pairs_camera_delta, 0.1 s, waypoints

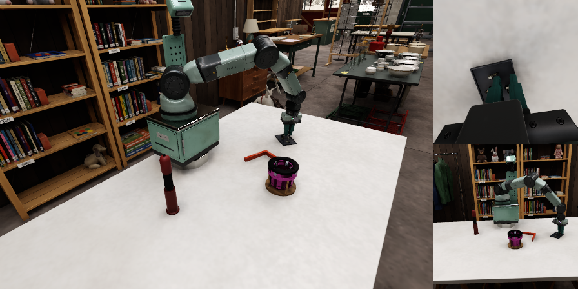R 389 -64 1292, 1 80 60, 99 -8 10, 15. Camera 628, -3 -87 -50

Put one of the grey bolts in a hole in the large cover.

position x=+0 y=+7 z=+4 rotation rx=+0.0 ry=-0.1 rz=-0.1
